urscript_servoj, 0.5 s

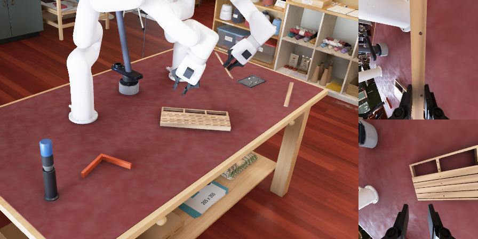R joints 33 11 7 111 4 79 -76, 372 -47 172, -34 -16 -93, 84 39 -38, 34. L joints 0 1 -22 131 18 87 111, 344 362 158, -43 -51 -75, 48 57 -67, 20. Camera 1329 -1255 915, -53 68 -51, 76 65 8
servoj([0.5741, 0.1982, 0.1250, 1.9353, 0.0648, 1.3846, -1.3331]) # right
rq_move(157) # right
servoj([-0.0032, 0.0097, -0.3786, 2.2935, 0.3213, 1.5126, 1.9300]) # left
rq_move(198) # left

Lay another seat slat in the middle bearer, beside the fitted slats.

servoj([0.4649, 0.2200, 0.0413, 1.8740, 0.3158, 1.5424, -1.0399]) # right
servoj([0.0279, 0.1194, -0.3247, 2.2066, 0.7306, 1.6694, 2.1275]) # left
rq_move(212) # left
